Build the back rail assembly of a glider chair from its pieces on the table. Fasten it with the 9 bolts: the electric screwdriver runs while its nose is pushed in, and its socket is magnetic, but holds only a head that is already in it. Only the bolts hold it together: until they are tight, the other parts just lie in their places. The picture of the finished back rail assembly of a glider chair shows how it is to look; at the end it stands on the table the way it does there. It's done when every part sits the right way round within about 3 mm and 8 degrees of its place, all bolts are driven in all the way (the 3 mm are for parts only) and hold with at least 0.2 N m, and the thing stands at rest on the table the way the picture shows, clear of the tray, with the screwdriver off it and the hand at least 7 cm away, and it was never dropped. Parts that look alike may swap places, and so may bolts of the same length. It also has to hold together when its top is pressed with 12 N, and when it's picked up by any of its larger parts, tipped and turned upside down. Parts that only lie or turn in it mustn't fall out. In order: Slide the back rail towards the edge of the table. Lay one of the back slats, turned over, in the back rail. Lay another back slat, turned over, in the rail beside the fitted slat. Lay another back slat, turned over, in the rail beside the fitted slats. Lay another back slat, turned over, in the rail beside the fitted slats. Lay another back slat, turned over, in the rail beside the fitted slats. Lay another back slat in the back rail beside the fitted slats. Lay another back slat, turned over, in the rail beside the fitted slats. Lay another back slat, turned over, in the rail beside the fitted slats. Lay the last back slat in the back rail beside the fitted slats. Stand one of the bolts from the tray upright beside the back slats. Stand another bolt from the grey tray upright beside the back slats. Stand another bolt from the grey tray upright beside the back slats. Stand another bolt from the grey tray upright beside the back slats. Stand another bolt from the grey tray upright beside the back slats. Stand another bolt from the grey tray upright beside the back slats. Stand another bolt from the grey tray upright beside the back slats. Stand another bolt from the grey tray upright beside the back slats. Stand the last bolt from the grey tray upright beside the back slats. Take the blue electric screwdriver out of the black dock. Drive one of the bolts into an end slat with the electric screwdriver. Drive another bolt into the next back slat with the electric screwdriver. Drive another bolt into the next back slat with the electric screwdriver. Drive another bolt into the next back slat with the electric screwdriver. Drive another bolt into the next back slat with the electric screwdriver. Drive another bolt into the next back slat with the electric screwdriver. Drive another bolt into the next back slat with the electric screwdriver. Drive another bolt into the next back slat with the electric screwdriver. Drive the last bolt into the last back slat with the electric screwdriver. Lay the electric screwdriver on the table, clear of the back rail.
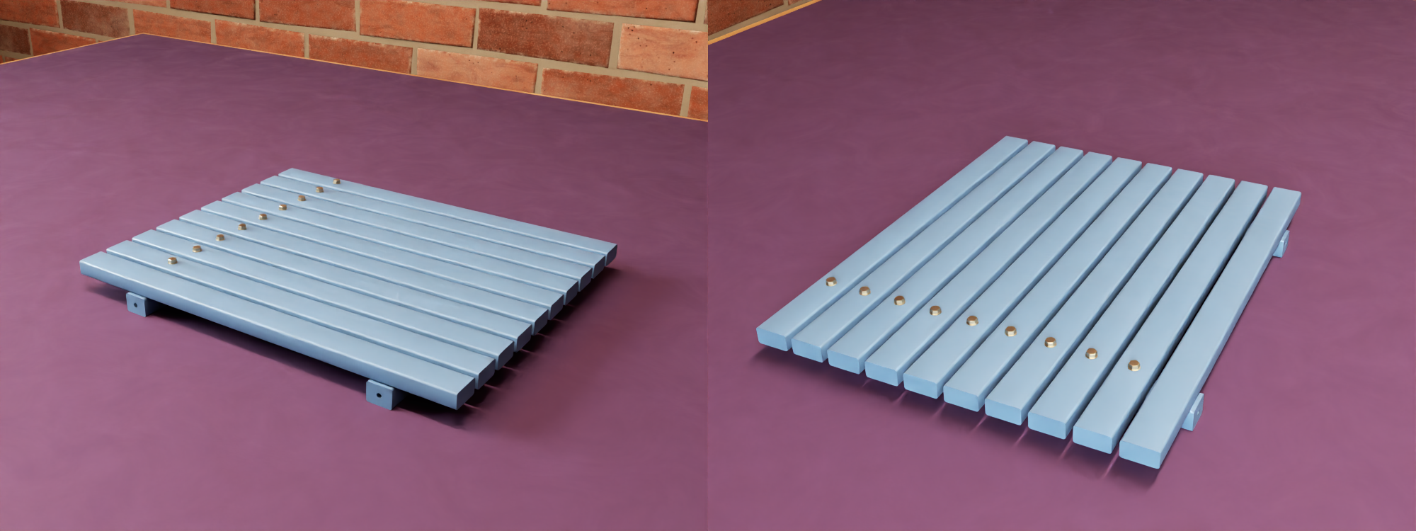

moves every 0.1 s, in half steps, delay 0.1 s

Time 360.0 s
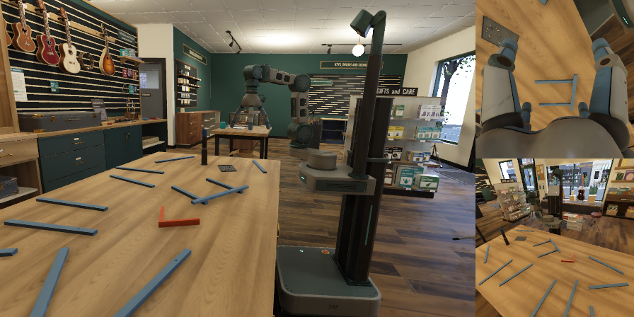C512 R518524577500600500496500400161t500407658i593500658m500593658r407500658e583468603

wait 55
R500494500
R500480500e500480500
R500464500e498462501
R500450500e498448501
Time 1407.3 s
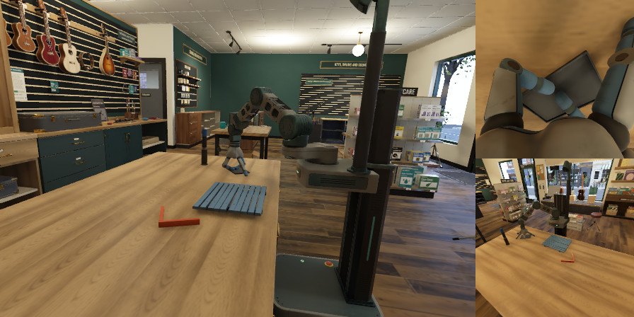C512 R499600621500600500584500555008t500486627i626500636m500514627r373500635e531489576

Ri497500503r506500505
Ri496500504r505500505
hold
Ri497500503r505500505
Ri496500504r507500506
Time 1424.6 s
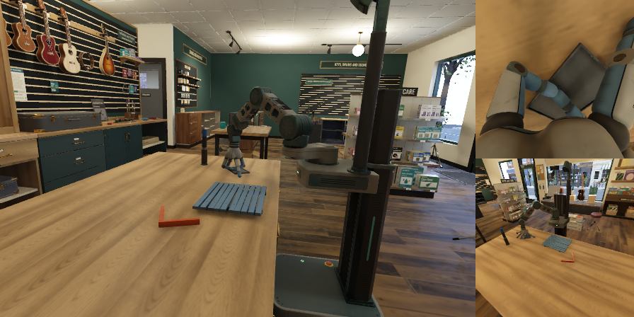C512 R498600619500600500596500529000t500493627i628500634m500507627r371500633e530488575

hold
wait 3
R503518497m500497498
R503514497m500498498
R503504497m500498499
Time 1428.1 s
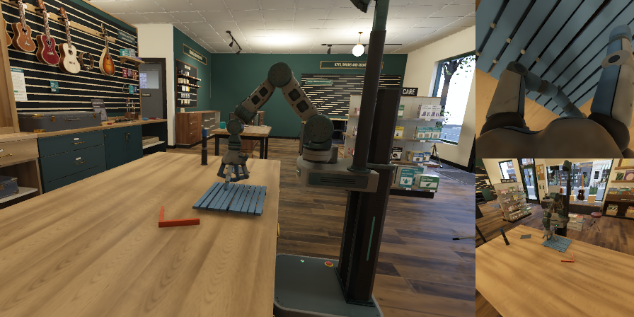C512 R498589523498599488402500520000t500493627i615500645m500507627r381500643e543469521

hold
hold
hold
hold
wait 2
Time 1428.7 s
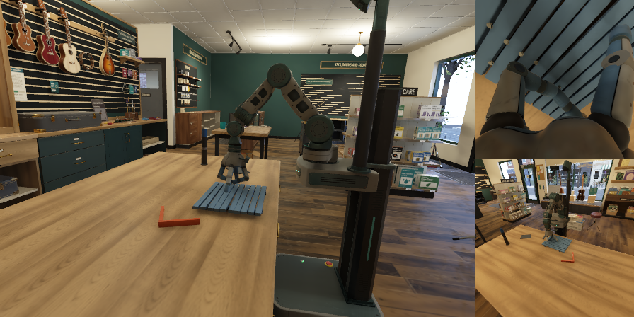C512 R498590523498599487402500519000t500493627i615500645m500507627r381500643e543469521

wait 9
R500506500502498499500
R500512500
R500514500
R501514502501500502500
R501512502
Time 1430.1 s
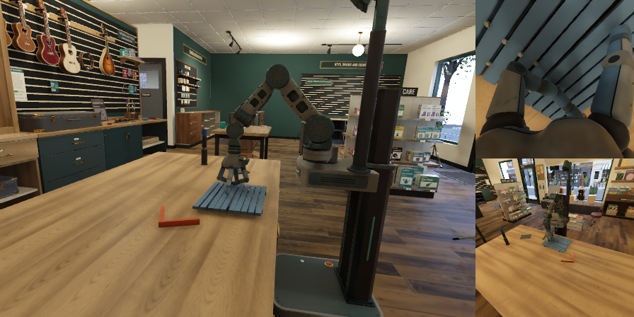C512 R498592523498599488402500518000t500493627i615500645m500507627r381500643e541470521

R500508500
R500504500
R500502500
R500502500
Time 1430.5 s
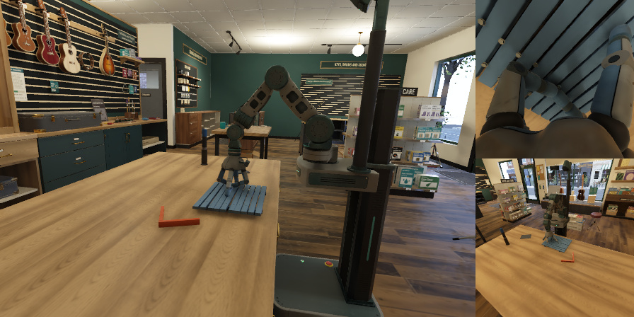C512 R498594523497599488402500518000t500493627i615500645m500507627r381500643e541471521

hold
hold
hold
hold
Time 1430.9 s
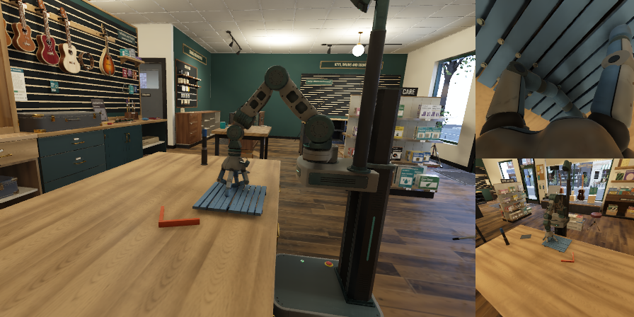C512 R498594523497599489402500518000t500493627i615500645m500507627r381500642e541471521

hold
hold
Rm500499500
Rt500498500m500502500
Rt500496500m500505500
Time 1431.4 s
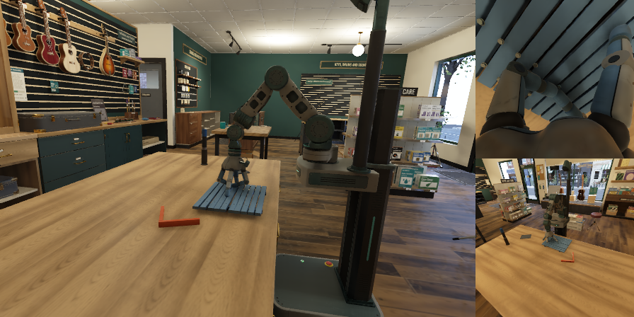C512 R498594523497599489402500518000t500493627i615500645m500507627r381500642e541471521

Rt500495500m500506500
Rt500496500m500504500
hold
hold
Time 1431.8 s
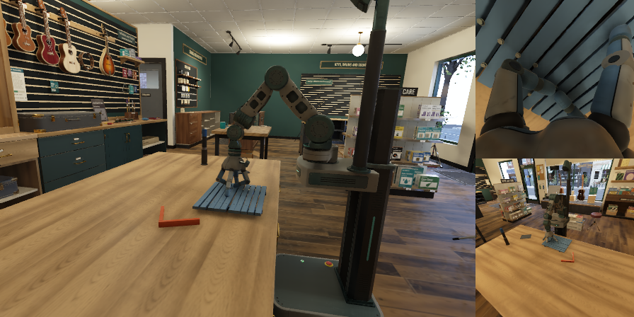C512 R498594523497599489402500518006t500488627i615500645m500512627r381500642e541471521

hold
hold
Rt500496500i504500497m500504500r498500498
Ri506500495
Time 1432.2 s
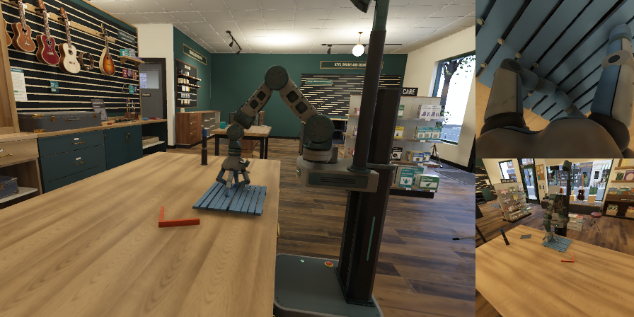C512 R498594523497599489402500518008t500487627i616500645m500513627r380500642e541471521

Rt500497501i507500495r496500496
Ri505500496
R501496502i503500497
R499490503
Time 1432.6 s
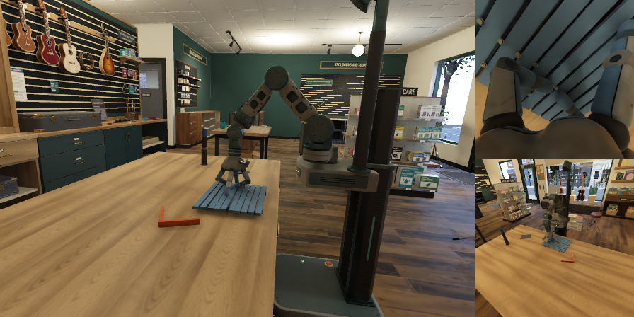C512 R498594523497599488402500518014t500484628i623500639m500516627r377500639e541471521

R500480504504500498500i501500499
R501464508512500497500
R502456510516500497500
R502464510516500496500
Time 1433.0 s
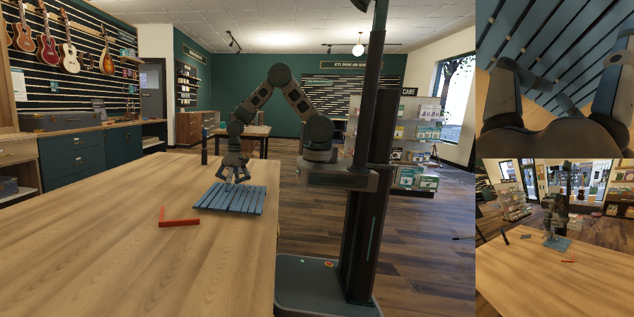C512 R498586525499600497402499518014t500484628i624500638m500516627r376500638e545467518

R501478506512500497500
R499490503
hold
hold
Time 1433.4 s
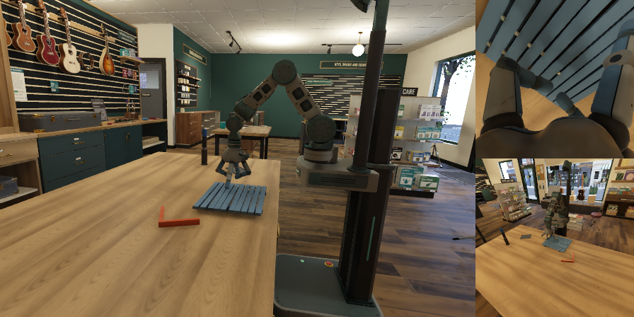C512 R498584526500600500402500518014t500484628i624500638m500516627r376500638e546466516

hold
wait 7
R501498502
R501492502
R500484500
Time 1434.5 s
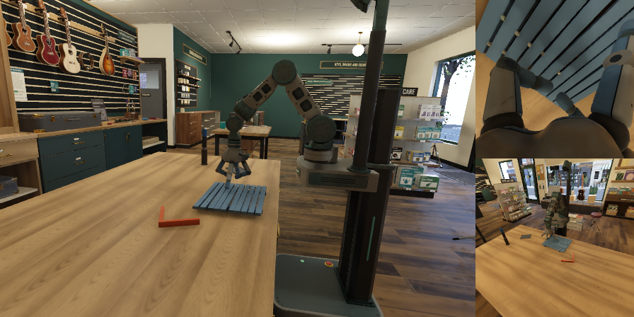C512 R498584526500600500402500518014t500484628i624500638m500516627r376500638e547466516

R500474500
R500464500
R502460499
R502464499
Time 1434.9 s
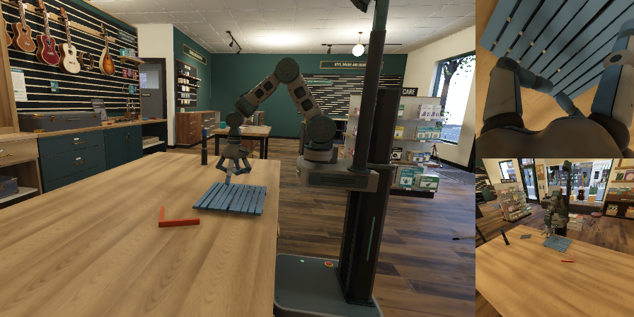C512 R498578526499600500402499518014t500484628i624500638m500516627r376500638e551463515

R500474500
R500484500
hold
R500498500
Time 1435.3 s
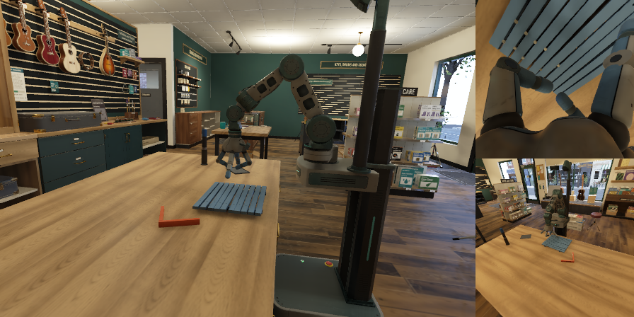C512 R499573526500600500402499518014t500484628i624500638m500516627r376500638e553462514

hold
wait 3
Rt500498504i499500501m500503505r501500501
Rt500483520i492500507m500517521r508500507
Rt500458531i481500514m500546532r519500514
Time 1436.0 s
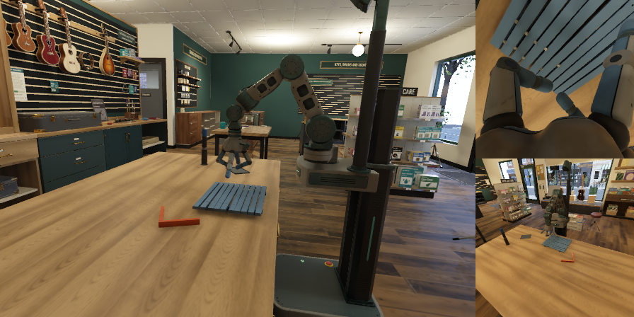C512 R499573526500600500402500518023t500479636i622500640m500520634r378500640e553462514

Rt500434524i475500516m500563526r525500516
Rt500443508i477500512m500557510r523500512
Ri486500507m500534500r514500507
Rt500488497m500519497
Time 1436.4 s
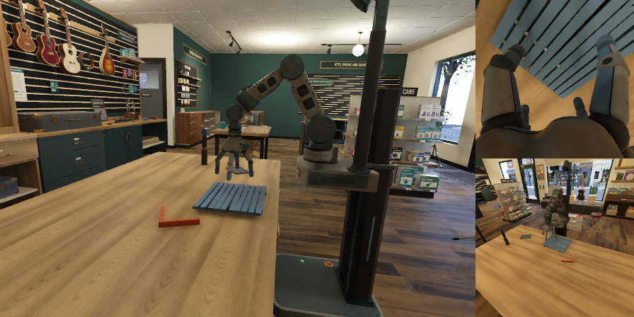C512 R499573526500600500402500518155t500410658i596500656m500585660r404500656e553462514

Rt500496499m500509498
hold
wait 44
R500498500
R500486500e502490499
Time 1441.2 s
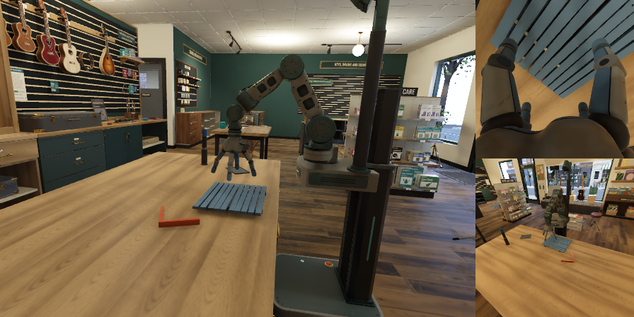C512 R499573526500600500402500518161t500406657i594500658m500594658r406500658e553462514

R500472500e500474500
R500466500e497468499
R501476502
hold
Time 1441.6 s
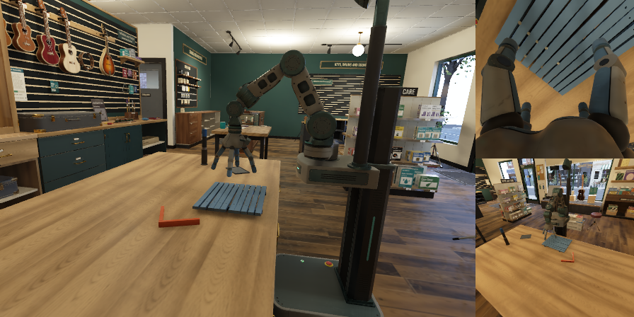C512 R498567526500600500402500518161t500406657i594500658m500594658r406500658e553456514

hold
hold
R500498500
hold
hold
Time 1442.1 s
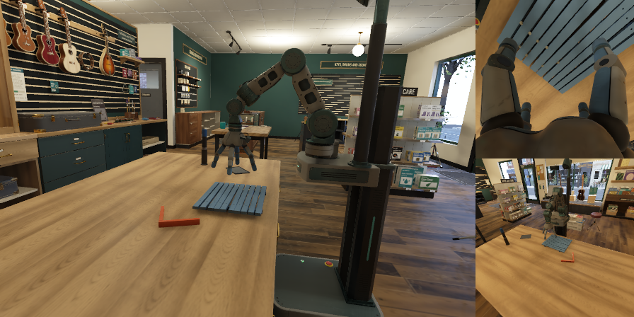C512 R499566526500600500402500518161t500406657i594500658m500594658r406500658e554456514

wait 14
R499498503500502500500t500511500i489500500m500489500r511500500
R497494508503506503500t500512500i488500500m500488500r512500500
R489486515507512510500t500511499i490500499m500489499r510500499
R482474525510520518500t500511499i490500499m500490499r510500499
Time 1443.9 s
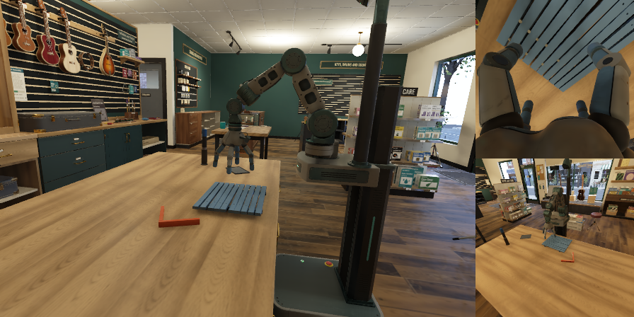C512 R497565527497600503403496522145t500419658i583500658m500582658r417500658e555456514

R475462534512528523500t500512500i489500500m500489500r511500500
R470454543514534529500t500513500i488500500m500488500r512500500
R466448549514536533500t500513500i488500500m500488500r512500500
R465448552513536536500t500512500i489500500m500489500r511500500
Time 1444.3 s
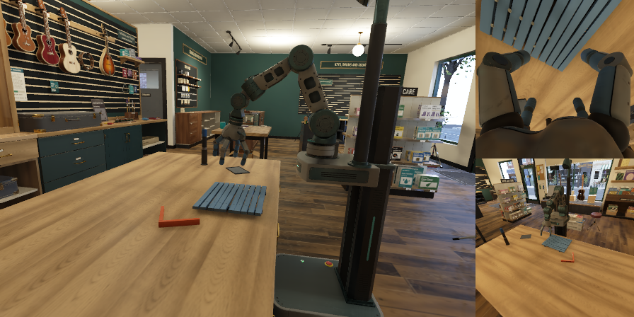C512 R491555536479597515414474543115t500435657i569500658m500569658r431500658e563453512

R466450553511536537500t500511500i489500500m500488500r511500500
R465450552510536539500t500505500i489500500m500489500r511500500
R466450549506534541500t500504500i495500500m500495500r505500500
R468452548505532542500i495500500m500496500r505500500
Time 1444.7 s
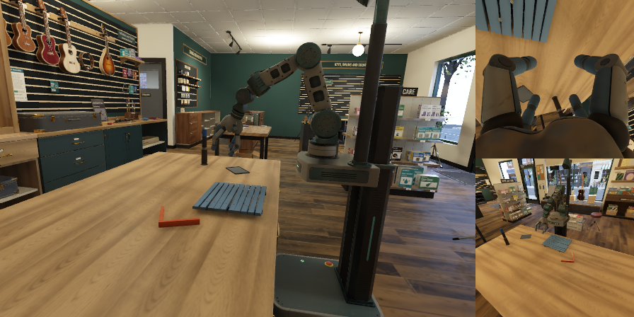C512 R483544548458586529439450561094t500444657i558500658m500557658r443500658e569451511

R469454550503532542500t500504500i496500500m500496500r504500500
R467454551501532543500t500507499i490500499m500489499r510500499
R467460555497530545500t500499500i499500500m500499500r501500500
R467472562495530544500
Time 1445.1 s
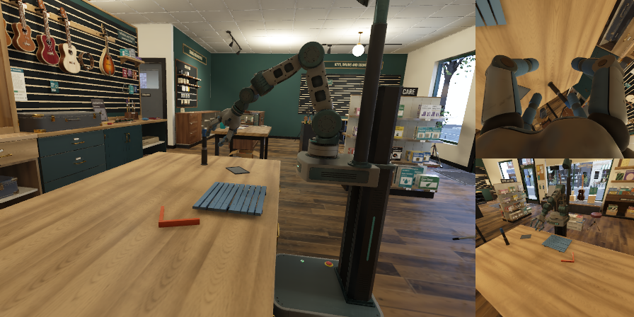C512 R476534559442570541473435571082t500449657i551500657m500550657r449500657e570451511

R469484565489530541500
R470494567483528542500
R473500570480528539500
R477502573477528538500
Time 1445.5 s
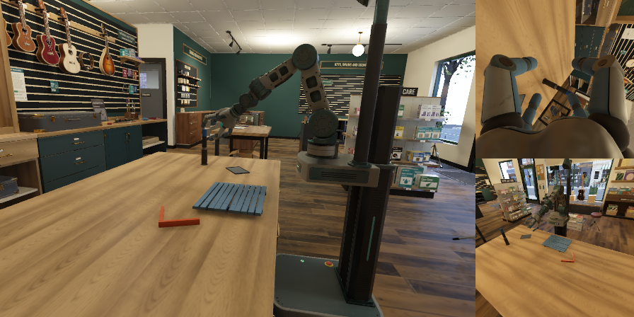C512 R469532574433556548509441581090t500445657i554500658m500554658r446500658e564452517

R477502575472526536500
R480502580468526533500
R481500584467526529500
R481500582464526528500
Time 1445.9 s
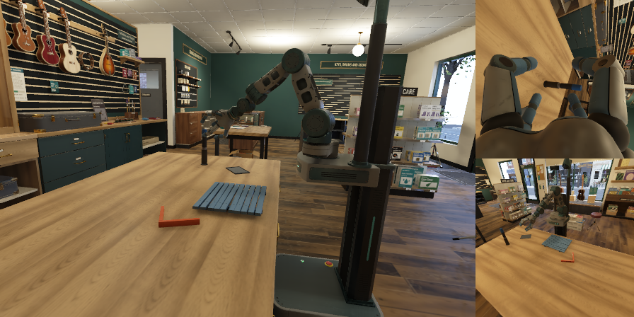C512 R464532591430550550538466586090t500445657i554500658m500554658r446500658e557455526

R483500583462526527500
R489500583462526527500
R494500583463526526500
R496500582463526526500
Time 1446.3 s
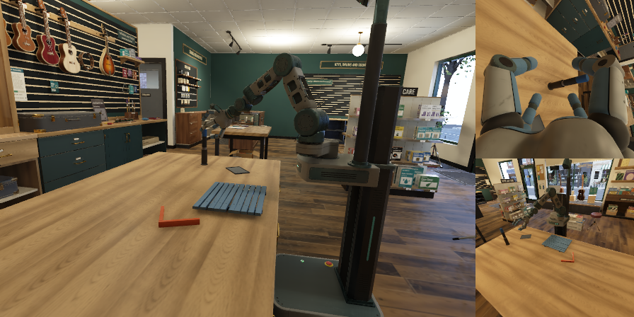C512 R462532608430551550558500581090t500445657i554500658m500554658r446500658e551457537

R495500585463526526500e484520555
R497500586463526526500
R502498586464526528500
R501500589464526528500
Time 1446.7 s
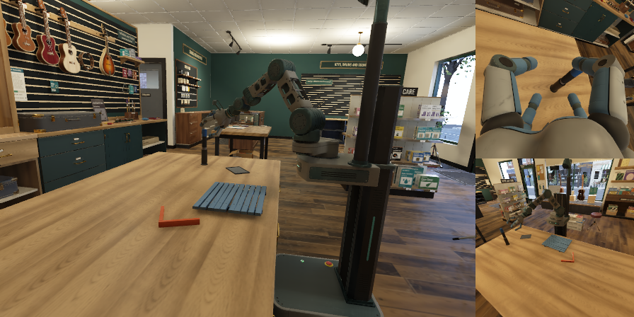C512 R461532627430550550570534563090t500445657i554500658m500554658r446500658e547461549

R501502584465524526500
R504504572468520522500
R504502555475516517500
R503500538485512511500
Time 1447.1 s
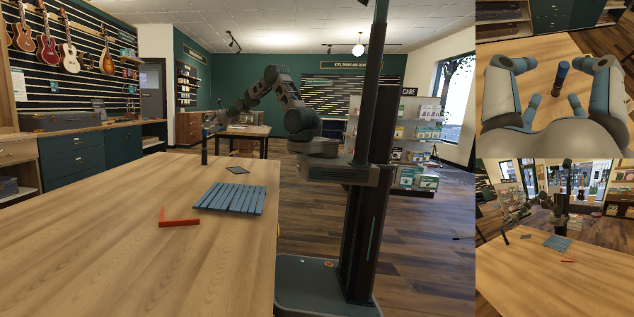C512 R462533642430551550571558541090t500445657i554500658m500554658r446500658e545464561

R500498522492506508500
hold
hold
R500500500
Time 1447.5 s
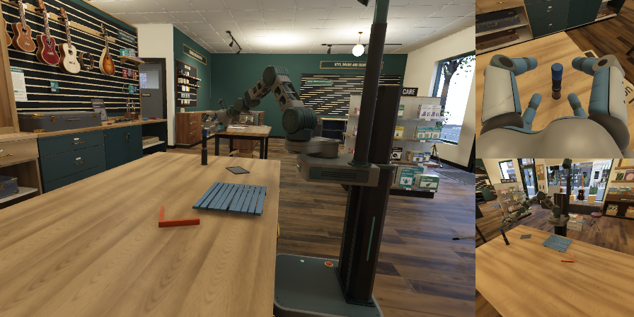C512 R461532645429550550570561537090t500445657i554500658m500554658r446500658e545465563

hold
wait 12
R499504503
R499508507
R494516511
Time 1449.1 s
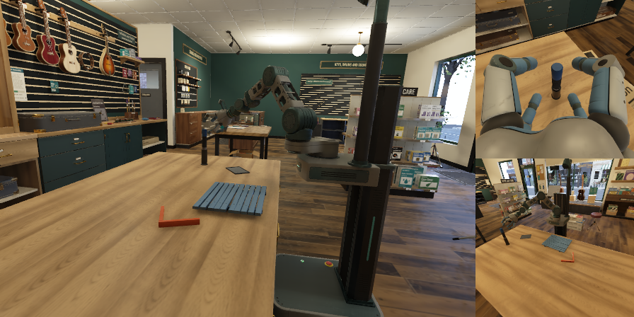C512 R461533646429550550570561537090t500445657i554500658m500554658r446500658e544465564

R489526515
R485536517
R484544518
R479552518
